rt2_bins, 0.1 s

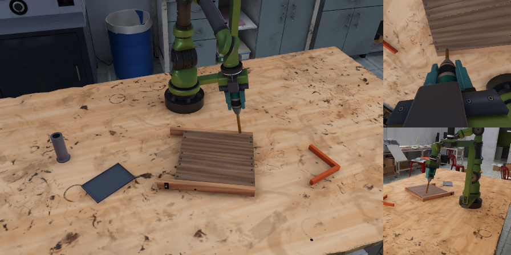R 303 96 175, 9 17 -98, -40 -90 -19, 35. Camera 1163 -335 857, -74 23 -64, 30 95 0

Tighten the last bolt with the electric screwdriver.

0 121 112 129 124 130 128 253
